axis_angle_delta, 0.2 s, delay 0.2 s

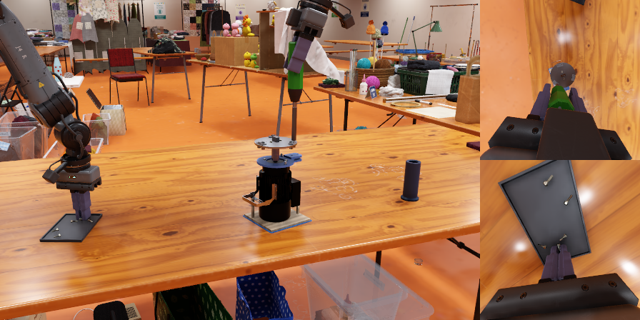R 46 -328 775, -3 3 -100, -71 -71 0, 5. L 350 86 1139, -16 -30 -94, -88 48 0, 37. Base. Camera 1160 -602 1236, -79 53 -29, 56 83 -1

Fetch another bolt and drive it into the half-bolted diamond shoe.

right position: 0.1 -0.1 -0.1; gripper: 0.0
left position: 0.0 0.0 0.0; rotation: -0.27 -0.96 -0.01 0.3; gripper: 0.0
base: 0.0 0.0 0.0
